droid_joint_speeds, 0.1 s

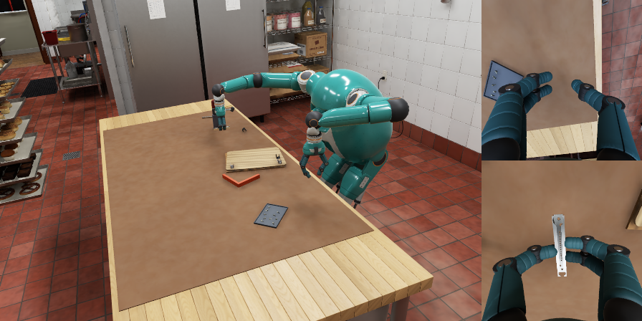R joints 87 74 -54 81 87 -92 -53, 575 -376 848, 0 0 -100, 19 98 0, 8, tips 0 -14 129, 12 11 130, -12 11 130. L joints 71 107 -46 118 -77 82 -161, 410 399 893, 0 0 -100, -96 27 0, 29, tips 0 24 145, 12 -22 146, -12 -23 146. Torso joints 389. Base. Camera 1119 1621 1669, -27 -85 -45, -94 34 -7

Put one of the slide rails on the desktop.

[0.16, -0.44, 0.00, 0.06, -0.16, -0.14, 2.13, 1.00, 0.000, 0.000, 0.000, 0.000, 0.000, 0.000, 0.000, 0.000, 0.000, -0.01, -0.01, -0.01, 0.00, -0.01, 0.00, 0.00, 0.77, 0.000, 0.000, 0.000, 0.000, 0.000, 0.000, 0.000, 0.000, 0.000, 0.003, 0.000, 0.000, 0.00]
